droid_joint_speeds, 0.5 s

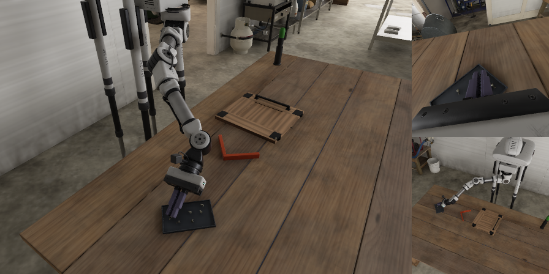R joints 64 91 -127 46 -133 49 98, 747 -671 28, 15 -86 -50, -98 -17 0, 5. Torso joints 568. Base. Camera 1105 -1033 672, -45 66 -60, 83 56 0

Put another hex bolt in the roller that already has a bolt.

[-0.01, 0.22, 0.25, 0.38, 0.47, 0.58, -0.06, 0.96, 0.000, 0.000, 0.000, 0.000]
